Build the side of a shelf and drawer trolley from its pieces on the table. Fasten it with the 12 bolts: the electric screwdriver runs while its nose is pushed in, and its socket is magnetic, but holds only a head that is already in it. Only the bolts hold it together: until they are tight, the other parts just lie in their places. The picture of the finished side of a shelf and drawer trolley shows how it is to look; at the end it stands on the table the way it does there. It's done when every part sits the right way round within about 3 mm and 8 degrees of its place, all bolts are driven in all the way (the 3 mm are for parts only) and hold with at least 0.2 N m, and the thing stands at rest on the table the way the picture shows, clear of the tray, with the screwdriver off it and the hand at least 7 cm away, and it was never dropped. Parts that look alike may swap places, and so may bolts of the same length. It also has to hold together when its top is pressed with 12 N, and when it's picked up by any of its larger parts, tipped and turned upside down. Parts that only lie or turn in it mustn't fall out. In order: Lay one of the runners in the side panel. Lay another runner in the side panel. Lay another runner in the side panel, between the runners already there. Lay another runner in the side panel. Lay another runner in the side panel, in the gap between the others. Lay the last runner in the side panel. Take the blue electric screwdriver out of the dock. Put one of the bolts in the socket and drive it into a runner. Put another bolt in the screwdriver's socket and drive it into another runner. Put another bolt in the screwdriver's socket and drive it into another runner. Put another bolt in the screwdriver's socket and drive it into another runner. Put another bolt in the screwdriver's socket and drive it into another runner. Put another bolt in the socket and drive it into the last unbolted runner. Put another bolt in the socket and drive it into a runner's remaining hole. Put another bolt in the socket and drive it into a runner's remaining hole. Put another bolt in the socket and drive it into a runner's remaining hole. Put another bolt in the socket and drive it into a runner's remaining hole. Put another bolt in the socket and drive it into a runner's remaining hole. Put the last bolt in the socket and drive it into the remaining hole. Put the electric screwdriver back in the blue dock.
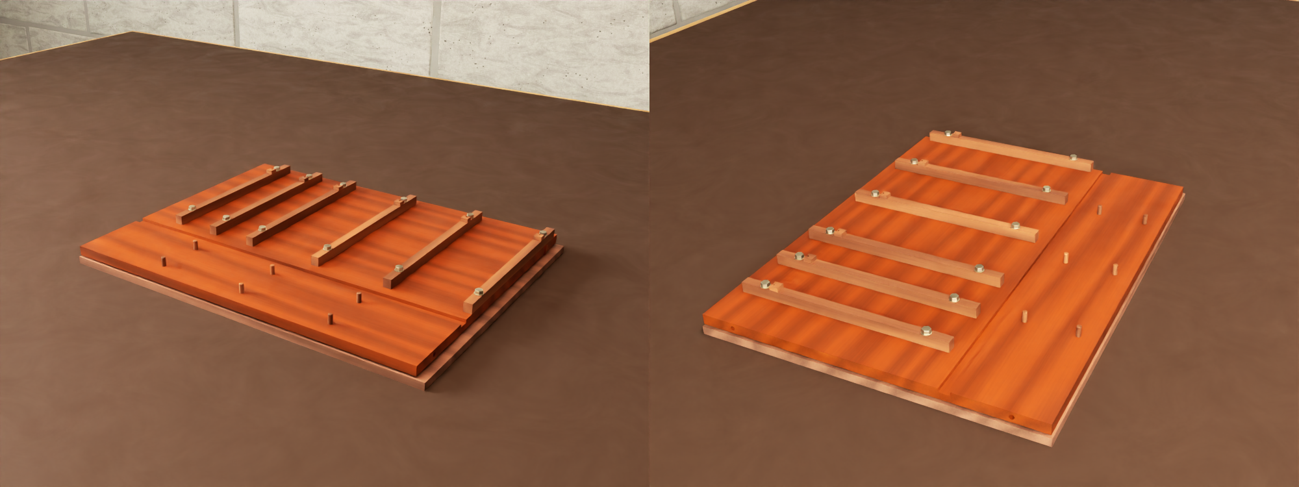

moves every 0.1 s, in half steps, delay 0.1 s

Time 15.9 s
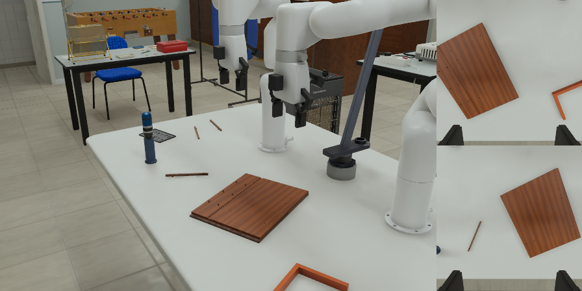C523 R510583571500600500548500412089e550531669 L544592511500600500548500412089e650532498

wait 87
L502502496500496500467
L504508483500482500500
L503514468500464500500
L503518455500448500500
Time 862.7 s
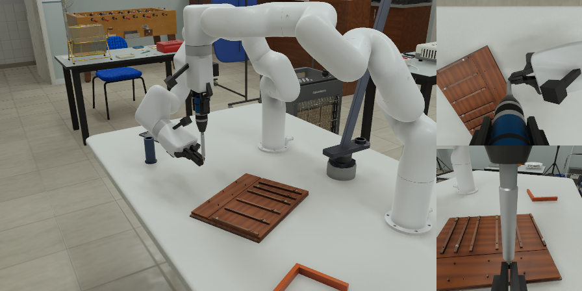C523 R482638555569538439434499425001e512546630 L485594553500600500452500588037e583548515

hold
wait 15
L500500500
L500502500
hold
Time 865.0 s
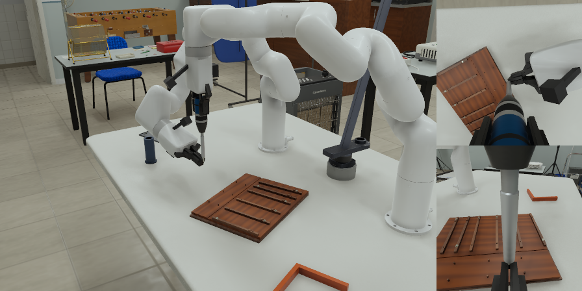C523 R482638555569538439434499425001e511546630 L485594553500600500458500591037e583548515

L502498499500538500500
L500500500500538500500
L500498500500538500500
L500498500500538500500
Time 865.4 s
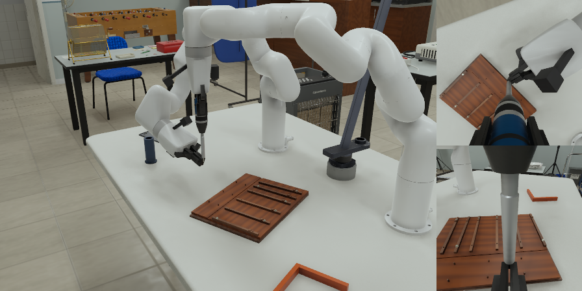C523 R482637555569538439434499425001e512546630 L485595552500600500485500599037e583548514

L500496500500538500500
L500498500500538500500
R502502499 L500498503500538500500
L500498500500538500500
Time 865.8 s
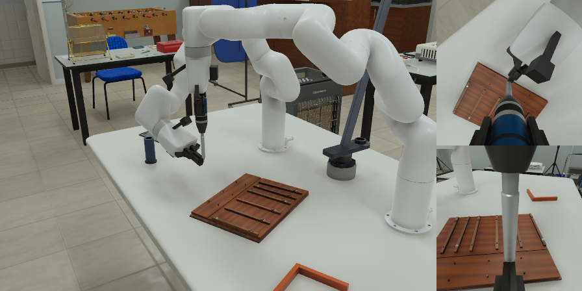C523 R482638555569538439434499425000e511546630 L485595553500600500518500598037e582549514

R500500500 L500498500500486500500
hold
hold
hold
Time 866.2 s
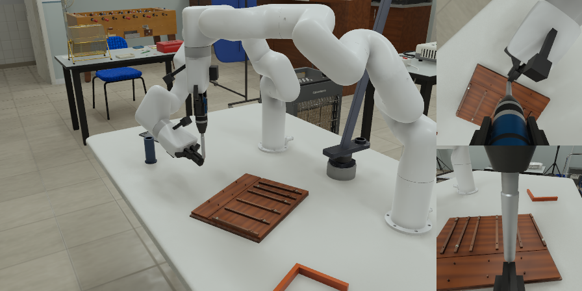C523 R482638555570538439434499425000e511546630 L485595553501600499515500599037e582549514

hold
hold
R500500500500500500514
R500500500500500500510
hold
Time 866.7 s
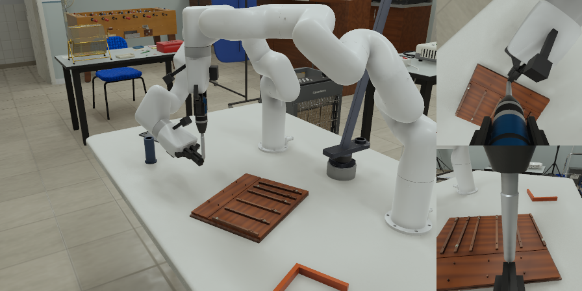C523 R482638555569538439434499425000e511546630 L485595553501600499515500599037e582549514

hold
hold
hold
hold
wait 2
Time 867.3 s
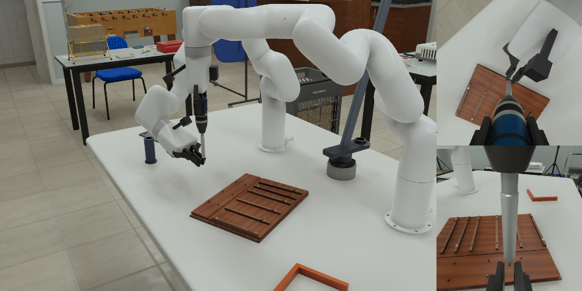C523 R482638555569538439434499425010e511546630 L485595553501600499515500599037e582549514

hold
hold
hold
hold
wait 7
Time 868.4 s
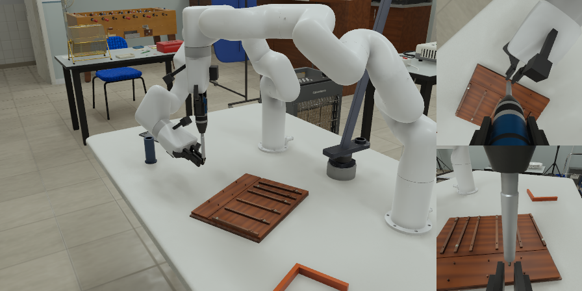C523 R482638555569538439434499425010e511546630 L485595553501600499515500599037e582549514

hold
hold
hold
hold
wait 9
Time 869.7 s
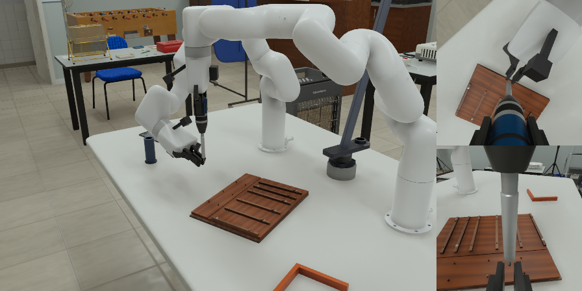C523 R482638555569538439434499425010e511546630 L485595553501600499515500599037e582549514

hold
hold
hold
hold
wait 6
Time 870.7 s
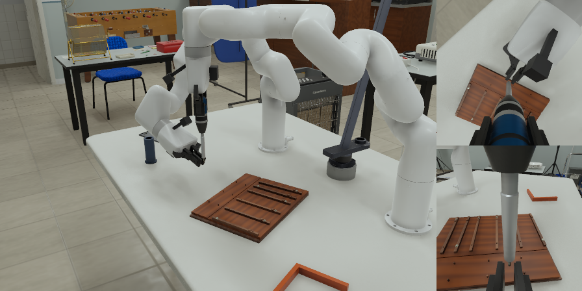C523 R482638555569538439434499425010e511546630 L485595553501600499515500599037e582549514

hold
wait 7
R492496507
R477486520
R462480536507504496500
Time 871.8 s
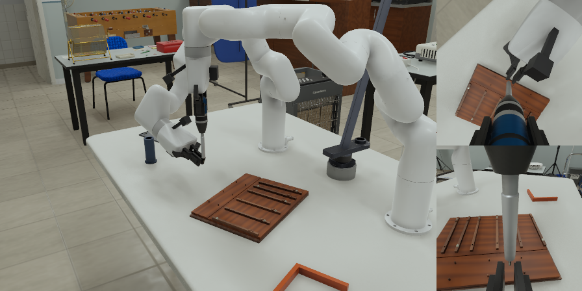C523 R481637556570538439434499425010e511546630 L485595553501600499515500599037e582549514

R459478550520512490500
R464480556535518482500 L506498500500494500500
R469482565545524479500 L514502504500478500500
R476486567550528478500 L525504507501460502500
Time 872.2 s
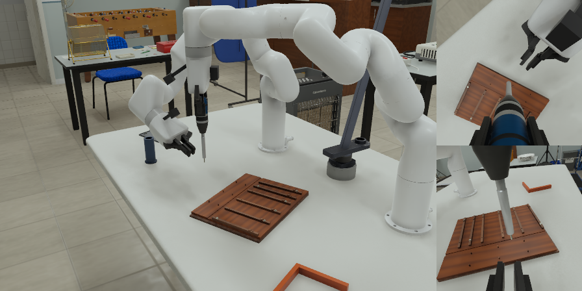C523 R473633567567543439428519434010e512545634 L486595553501600499512500599037e583548514

R477486565548530476500 L537508512501446502500
R477486565548532476500 L553510515501440502500
R479490564547534477500 L565514520501442502500
R481490560545534479500 L574516520501454502500
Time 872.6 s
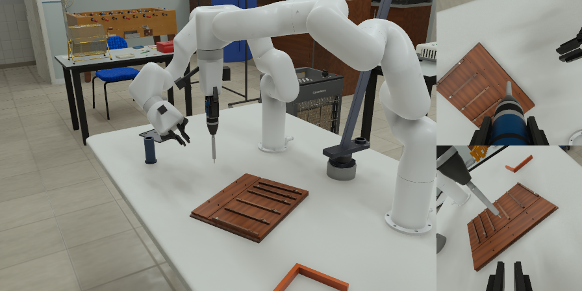C523 R468630581561553441422551464010e516541638 L495598556500600500472500596037e591541513

R479490561545536479500 L582520524502468499500
R476488561544538477500 L589524525502482499500
R472488559542538479500 L588524527500492500500
R475490559542540479500 L590522527
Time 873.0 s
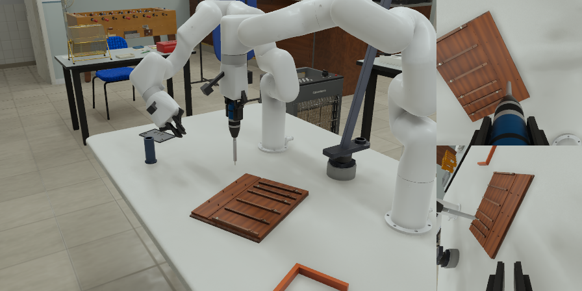C523 R463628594555562444428569506010e521538641 L513603560499600501453499588037e607534513

R478488557541542480500 L595522529
R479492561541544480500 L592528528
R478492560539544481500 L575542525
R476496561538546483500 L550550512
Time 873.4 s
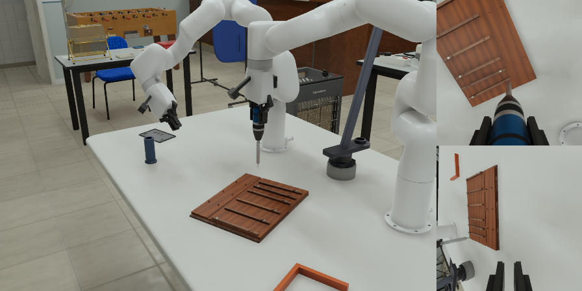C523 R459626606548570448447571547010e524536644 L532609566499600501452499588037e623530514

R476498561536548484500 L522542504
R478502562535548482500 L503526503
R476502564534550484500 L498512501
R477502565532552485500
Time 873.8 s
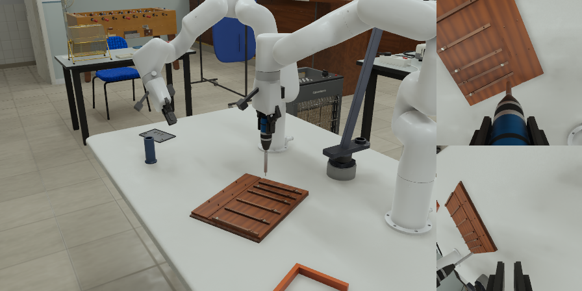C523 R454626620540578452479559578010e526534646 L536617567500600501452499588037e627530514

R480502563531550486500
R480502563529552485500
R479500564528554486500
R476500567526554487500
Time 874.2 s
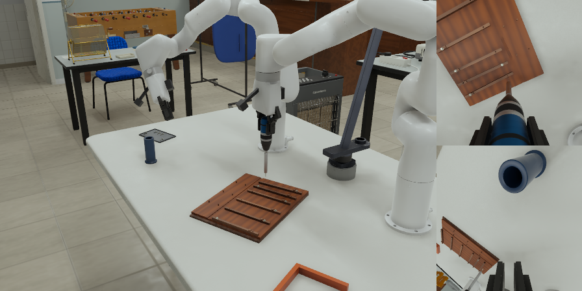C523 R449626633531584456518540590010e528534648 L536617568500600501452499588037e626530515

R473502564526556487500
R472504562525556489500
R475504562522556489500
R479506561520556490500
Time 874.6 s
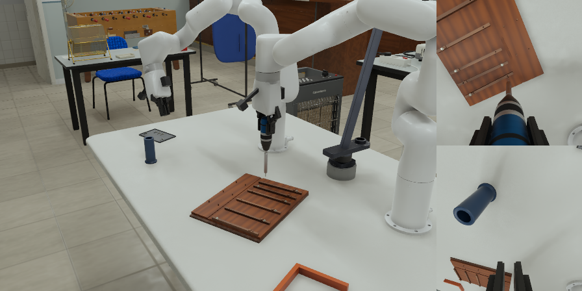C523 R444627647522589461556521580010e528533650 L536617567500600501452499588037e626530515

R480510563519558491500
R482512561517560493500
R482516564517562493500e496502495
R480518563516560494500
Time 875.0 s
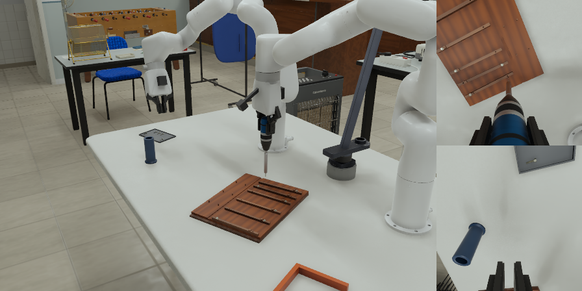C523 R440629661512593466586507550010e528534651 L536617567500600501452499588037e626530515

R478522560513560494500
R476524561512562495500
R477522558509560498500
R478522557509560498500
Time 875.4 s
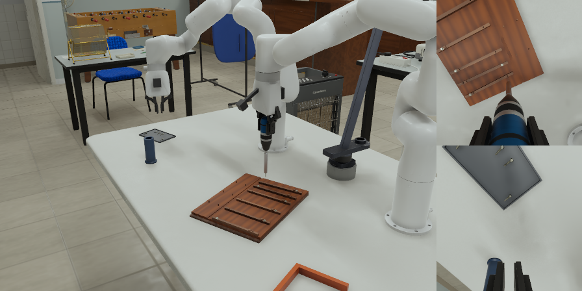C523 R435633673502596471600500507010e525535649 L536617568500600501452499588037e626530515

R478522560507562499500
R477524555506562500500
R479522561504562502500
R481532554503558500500
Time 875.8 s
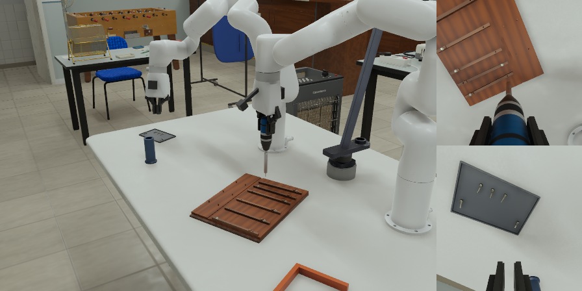C523 R431638686491597477593499462010e520537649 L536617567500600501452499588037e626530515

R483552553501550502500
R486574544498536501500
R489588533498518501500
R492584518501506502500
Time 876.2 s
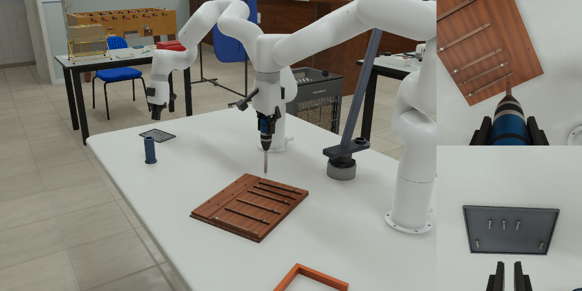C523 R427653698485597481575499434010e508545648 L536617567499600501452499588037e626530515

R497564508
R498536504
R500514503
hold
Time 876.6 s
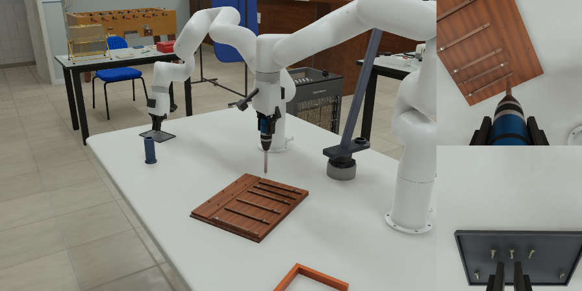C523 R427662699484597482575500434010e503548649 L536617567500600501452499588037e626530515

hold
hold
R499500498
hold
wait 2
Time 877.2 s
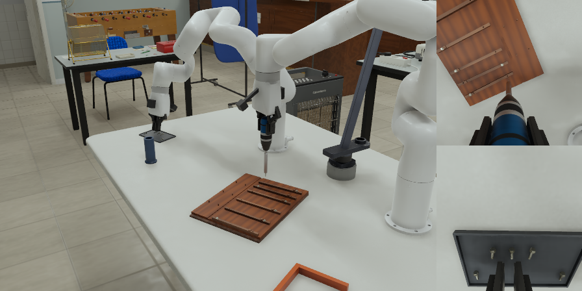C523 R427662699484597482575500434010e503549649 L536617567500600501452499588037e626530515

hold
hold
hold
hold
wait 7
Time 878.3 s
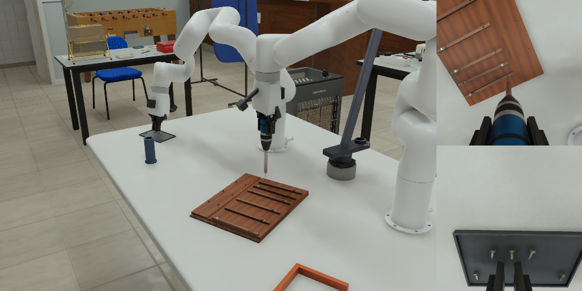C523 R427662699484597482575500434010e503549649 L536617567500600501452499588037e626530515

hold
hold
hold
hold
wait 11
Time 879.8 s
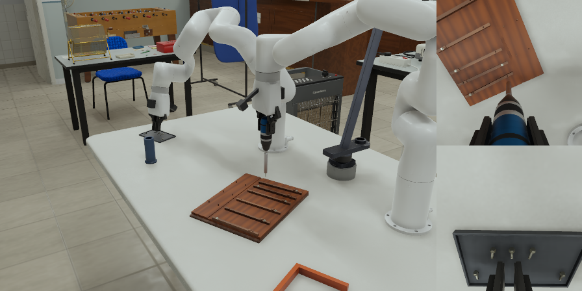C523 R427662699484597482575500434010e503549649 L536617567500600501452499588037e626530515

hold
hold
hold
hold
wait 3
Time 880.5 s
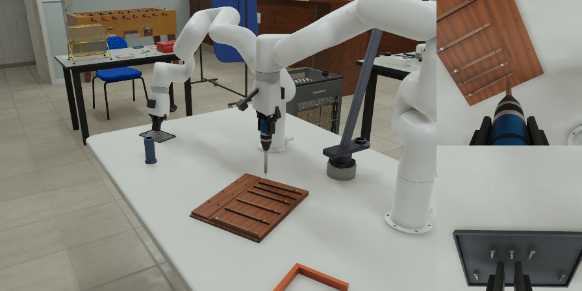C523 R427662699484597482575500434010e503549649 L536617567500600501452499588037e626530515

hold
hold
hold
hold
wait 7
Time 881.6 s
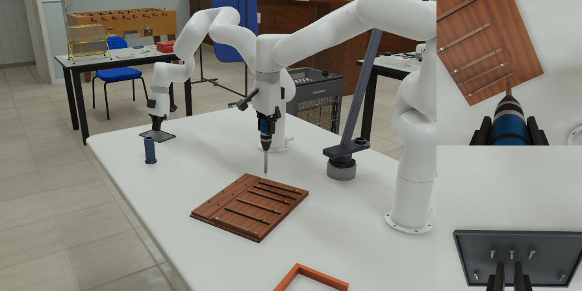C523 R427662699484597482575500434010e503549649 L536617567500600501452499588037e626530515

hold
hold
hold
hold
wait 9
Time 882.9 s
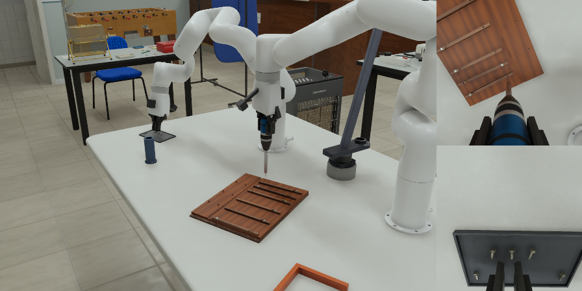C523 R427662699484597482575500434010e503549649 L536617567500600501452499588037e626530515

hold
hold
hold
hold
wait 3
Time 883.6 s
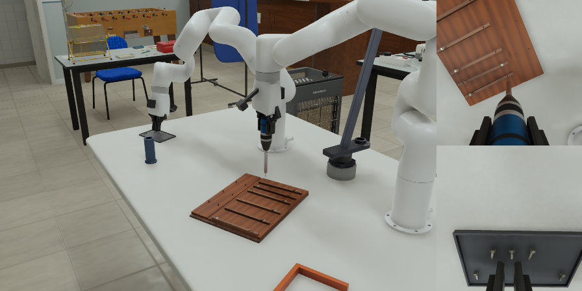C523 R427662699484597482575500434010e503549649 L536617567500600501452499588037e626530515

L505496493
L516490478
L530482458
L542476442
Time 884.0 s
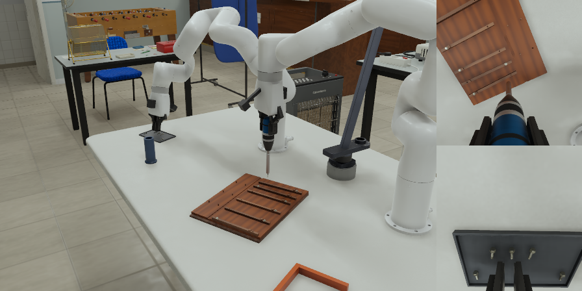C523 R427662699484597482575500434010e503549649 L539615563499600501452499588037e632529514

L551472431499500498500
L559470424
L555480430
L546506441
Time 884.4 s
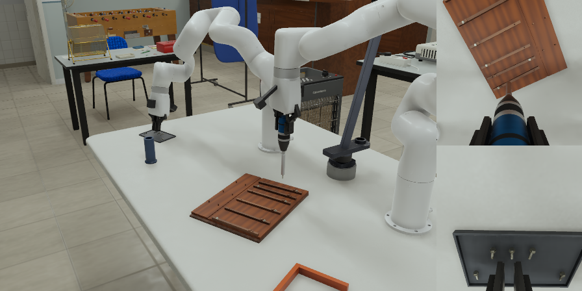C523 R427662699484597482575500434010e503549649 L549610550499600501452499588037e647531513

L531528457
L514536477
L503528492
L500514497
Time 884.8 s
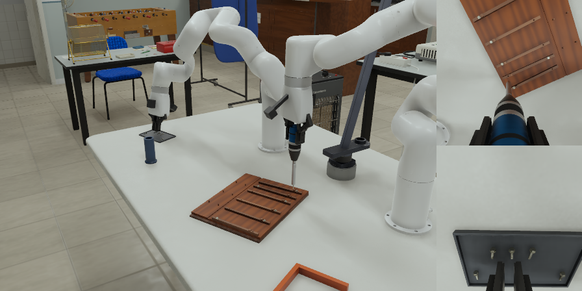C523 R427662699484597482575500434010e503549649 L555617542500600500452500588037e656533512

hold
hold
hold
hold
hold
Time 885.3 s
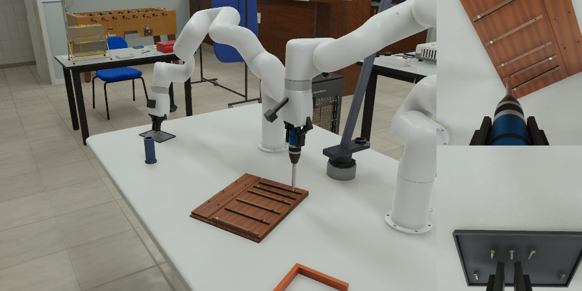C523 R427662699484597482575500434010e503549649 L555617542500600500452500588037e656533512

hold
hold
hold
hold
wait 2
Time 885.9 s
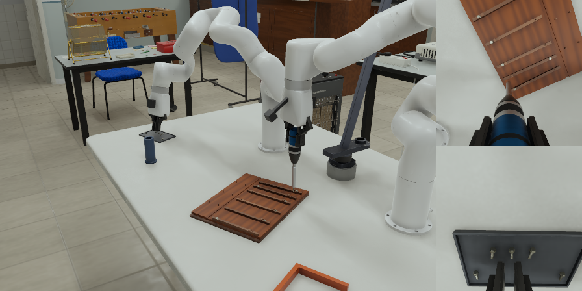C523 R427662699484597482575500434010e503549649 L555617542500600500452500588037e656533512

hold
hold
hold
hold
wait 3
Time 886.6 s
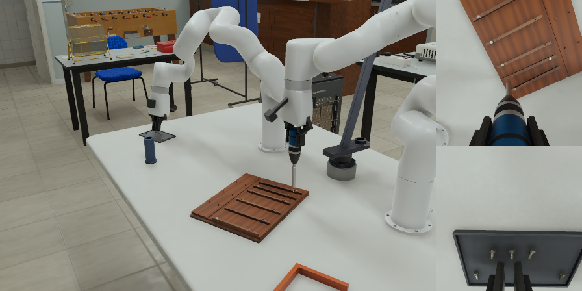C523 R427662699484597482575500434010e503549649 L555617542500600500452500588037e656533512

hold
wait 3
L498500501
L493504498
L490510495
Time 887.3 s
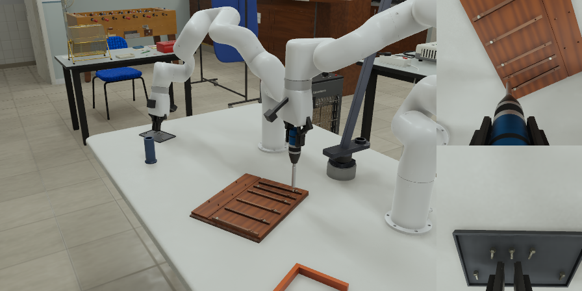C523 R427662699484597482575500434010e503549649 L555617542500600500452500588037e655533512

L493510495
L499510498
L500508500
L500506500
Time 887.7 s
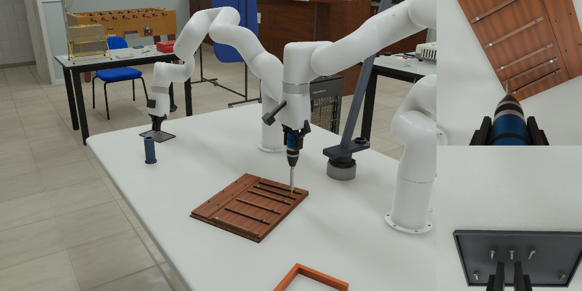C523 R427662699484597482575500434010e503549649 L553620541500600500452500588037e654532512

hold
hold
hold
hold
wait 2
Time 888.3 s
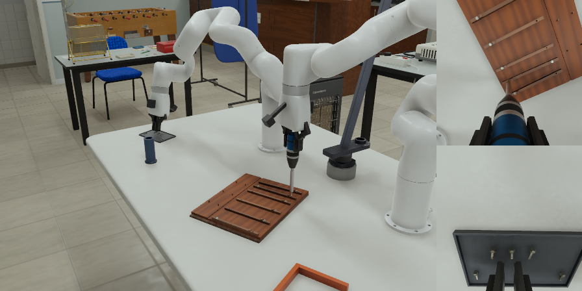C523 R427662699484597482575500434010e503549649 L553621541500600500452500588037e653532513

hold
hold
hold
hold
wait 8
